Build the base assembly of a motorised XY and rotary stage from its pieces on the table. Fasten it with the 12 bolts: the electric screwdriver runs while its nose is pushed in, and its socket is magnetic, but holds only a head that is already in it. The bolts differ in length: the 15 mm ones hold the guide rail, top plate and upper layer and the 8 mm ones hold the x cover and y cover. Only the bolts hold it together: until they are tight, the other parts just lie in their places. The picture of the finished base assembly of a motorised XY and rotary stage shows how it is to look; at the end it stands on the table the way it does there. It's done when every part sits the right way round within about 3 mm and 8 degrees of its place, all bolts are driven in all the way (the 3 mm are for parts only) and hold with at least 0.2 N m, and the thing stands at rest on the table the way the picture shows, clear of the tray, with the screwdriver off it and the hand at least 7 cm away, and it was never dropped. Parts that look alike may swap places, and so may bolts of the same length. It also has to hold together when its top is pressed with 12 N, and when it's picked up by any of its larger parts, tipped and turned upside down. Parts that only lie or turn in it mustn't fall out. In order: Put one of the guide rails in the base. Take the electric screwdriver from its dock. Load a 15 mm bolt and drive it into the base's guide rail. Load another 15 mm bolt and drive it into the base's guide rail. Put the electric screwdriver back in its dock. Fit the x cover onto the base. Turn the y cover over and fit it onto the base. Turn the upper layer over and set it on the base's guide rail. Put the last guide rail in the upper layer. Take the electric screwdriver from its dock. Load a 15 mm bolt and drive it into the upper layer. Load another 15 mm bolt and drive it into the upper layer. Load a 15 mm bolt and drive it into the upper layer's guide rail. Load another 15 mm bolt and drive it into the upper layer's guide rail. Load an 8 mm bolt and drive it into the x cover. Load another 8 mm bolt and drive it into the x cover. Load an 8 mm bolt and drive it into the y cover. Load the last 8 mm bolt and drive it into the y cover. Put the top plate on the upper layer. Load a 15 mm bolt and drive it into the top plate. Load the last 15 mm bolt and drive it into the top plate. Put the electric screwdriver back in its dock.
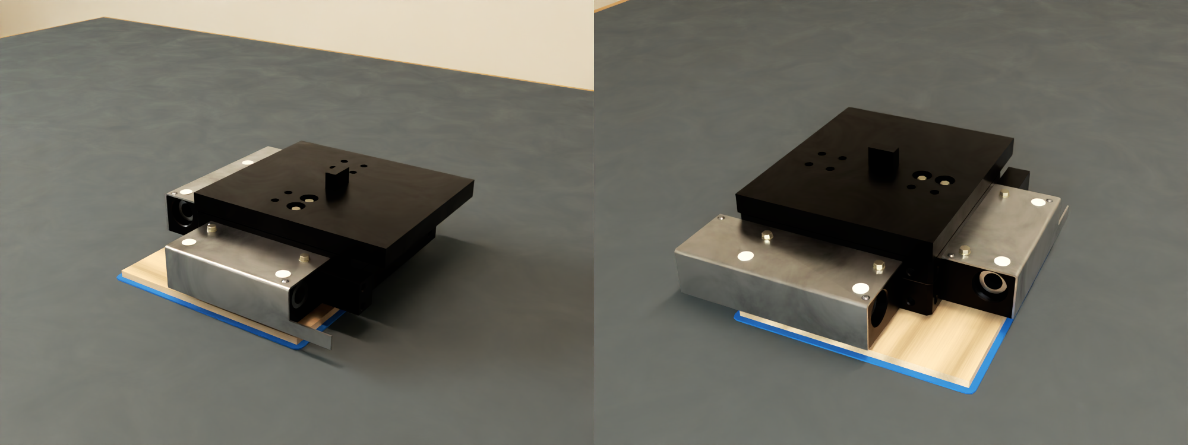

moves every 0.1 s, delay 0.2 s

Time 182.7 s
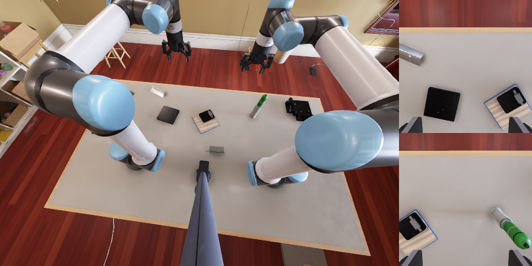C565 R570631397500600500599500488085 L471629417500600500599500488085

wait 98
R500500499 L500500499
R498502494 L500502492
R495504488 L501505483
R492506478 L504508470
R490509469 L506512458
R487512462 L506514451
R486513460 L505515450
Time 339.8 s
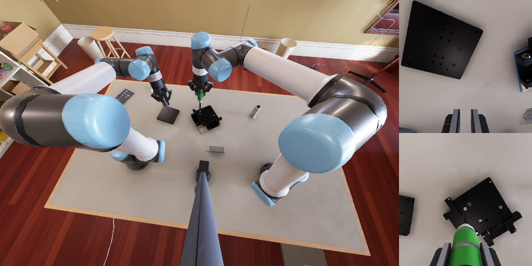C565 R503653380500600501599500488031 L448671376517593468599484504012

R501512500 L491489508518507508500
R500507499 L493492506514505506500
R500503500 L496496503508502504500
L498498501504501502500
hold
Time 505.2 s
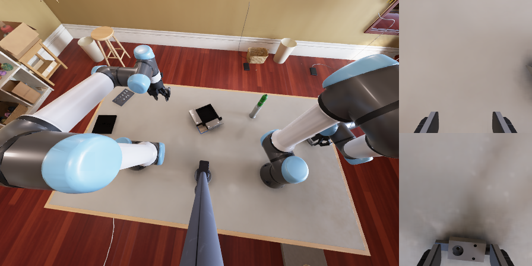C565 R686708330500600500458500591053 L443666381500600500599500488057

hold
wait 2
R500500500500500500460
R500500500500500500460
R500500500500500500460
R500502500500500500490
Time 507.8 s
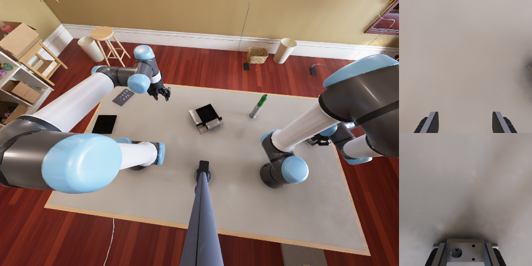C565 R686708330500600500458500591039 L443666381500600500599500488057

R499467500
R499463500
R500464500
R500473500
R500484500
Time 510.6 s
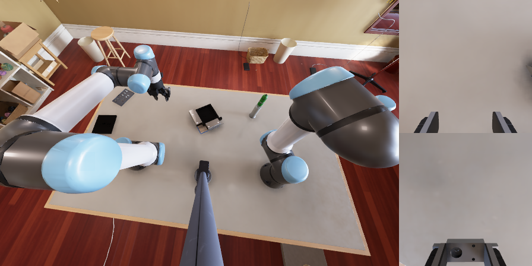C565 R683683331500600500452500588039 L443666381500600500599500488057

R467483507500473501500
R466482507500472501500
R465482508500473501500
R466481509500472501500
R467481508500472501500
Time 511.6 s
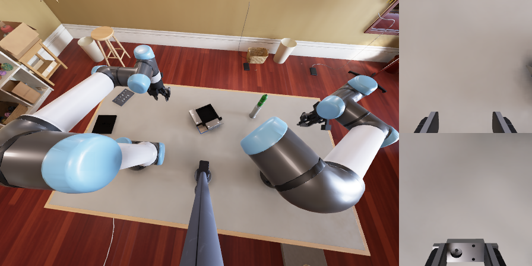C565 R647665339501600500400501506039 L443666381500600500599500488057

R466498509500473501500
R466499509500472501500
R466499509500472501500
R467499509500472501500
R467498509500472501500
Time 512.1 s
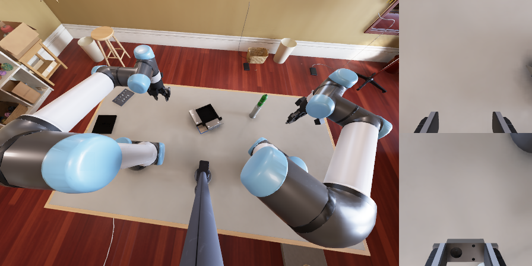C565 R628662343501600500411501455039 L443666381500600500599500488057

R466498509501473501500
R466499508501473501500
R466499508500473501500
R465498508500472501500
R466498508500472501500
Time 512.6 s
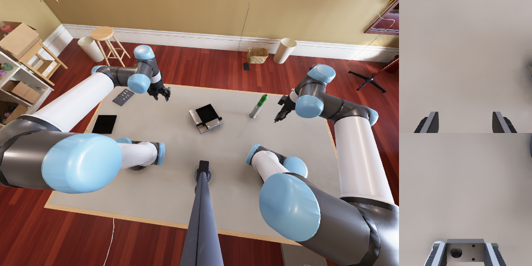C565 R610662348501600500446501416039 L443666381500600500599500488057

R467498508500472501500
R467498508500473501500
R467499508500473501500
R467499508500472501500
R467499509500472501500
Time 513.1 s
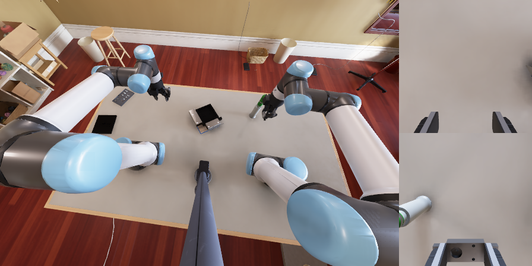C565 R591661352500600500496500400039 L443666381500600500599500488057

R467498509501473501500
R467498508501473501500
R467498509500473501500
R466499510500472500500
R466503509500473501500
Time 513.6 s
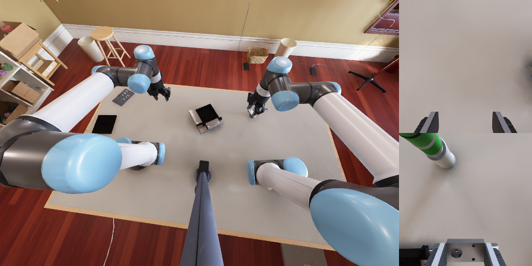C565 R573660356500600500547500412039 L443666381500600500599500488057

R465507508500472501500
R465511507500473501500
R466513507500473501500
R466515508500472501500
R466517509501472501500
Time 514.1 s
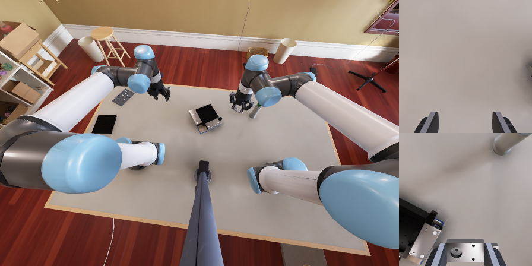C565 R554663361500600499585499447039 L443666381500600500599500488057

R467517509501473501500
R467516509500473501500
R467514509500473501500
R467514508500473501500
R468515509501474501500
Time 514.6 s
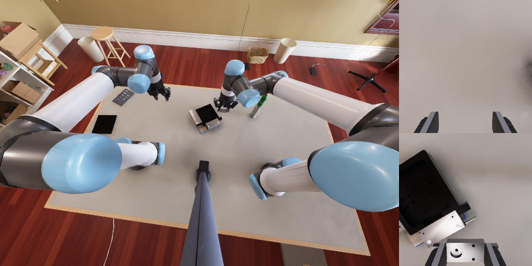C565 R535671365501600499600499498039 L443666381500600500599500488057

R472518509501477501500
R480524506500483501500
R488528504500490501500
R496529502
R500525501
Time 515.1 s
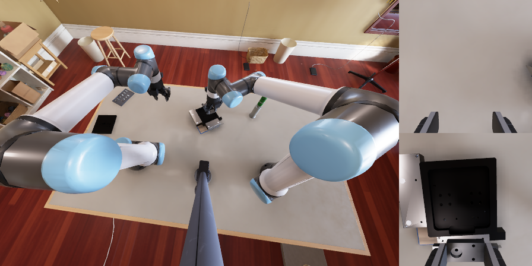C565 R519681369500600500591500541039 L443666381500600500599500488057

R501520501
R500516500
R500511500
R500507500
R501503500
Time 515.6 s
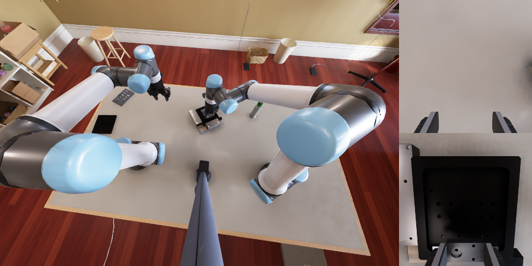C565 R518694370500600500590500544039 L443666381500600500599500488057

hold
hold
hold
R500500500
hold
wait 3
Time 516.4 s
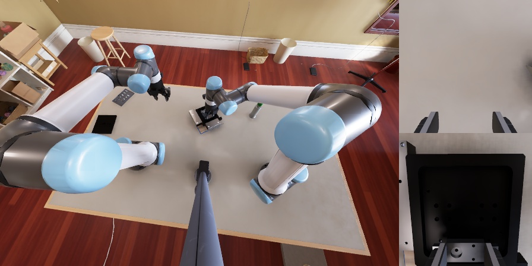C565 R518696370500600500590500544039 L443666381500600500599500488057

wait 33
R500501500
R500504500501499500500
R500506501
R500506500
R500505500
R500505500
R500504500
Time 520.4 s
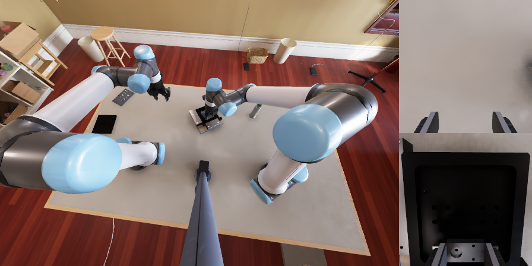C565 R518698370500600501589500545039 L443666381500600500599500488057

hold
R500502500
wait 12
R500502500500500500515
R500502500500500500510
hold
hold
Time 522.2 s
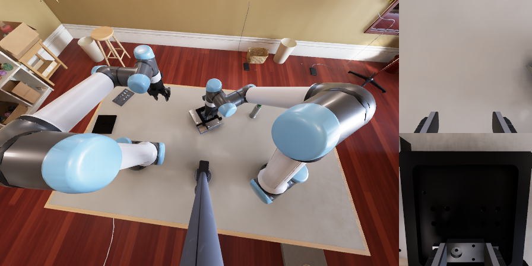C565 R518699370500600501590500544041 L443666381500600500599500488057

hold
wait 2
R500499500
R500497500
R500493500
R500490500
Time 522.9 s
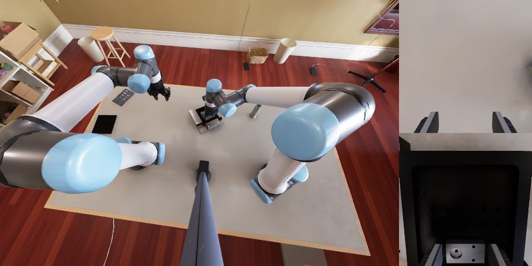C565 R518699370500600501590500545049 L443666381500600500599500488057

R500484501
R500477501
R501473500
R501475500
R500481500
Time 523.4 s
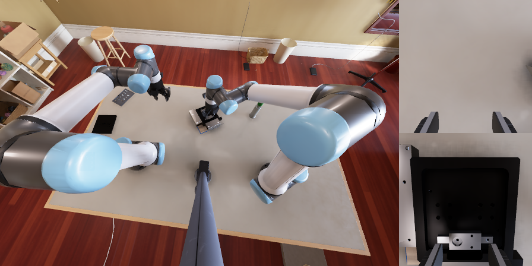C565 R518692370500600501590500545050 L443666381500600500599500488057

R500488500
R500495500
hold
R500500500
hold
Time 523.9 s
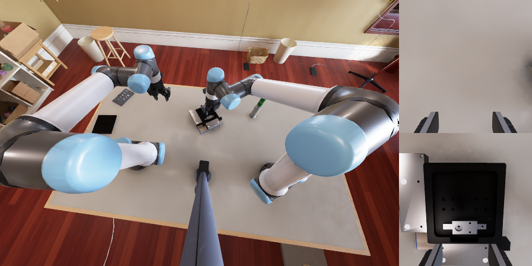C565 R518683370500600501590500545049 L443666381500600500599500488057

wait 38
R500500500500500500509 L500500500501500500460
R504497500 L495502503501503500460
R510494501500502500500 L488505507500507500460
R518488503500504500500 L478509513499513500487
R526482503500505500500 L468513519500520500500
R532477504500506499500 L461516522501524500500
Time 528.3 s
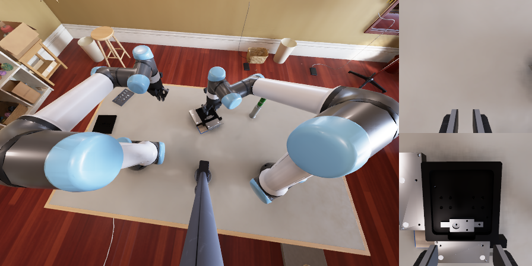C565 R520682370500600501590500544058 L440667382500600500599500483017

R535475506499507499500 L459518523500526500500
R536475506499508500500 L458519524500527500500
R536475506500508500500 L457519525501527500500
R536475505500508499500 L457518525501526501500
R536474505499508499500 L457518525501526501500
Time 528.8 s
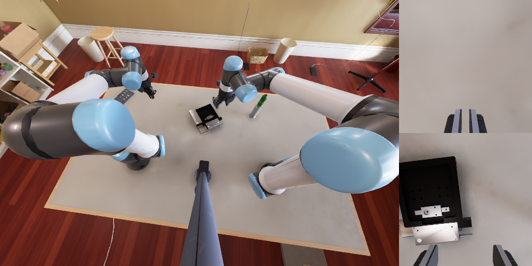C565 R537670373499600500595501532058 L420675394501600499582498442008

R537474505499508499500 L456518525501527501500
R538476504500508499500 L456518525501526501500
R540480504500508499500 L455518525501526501500
R541485505499508499500 L456517524501527500500
R541488505499508499500 L457516524501526500500
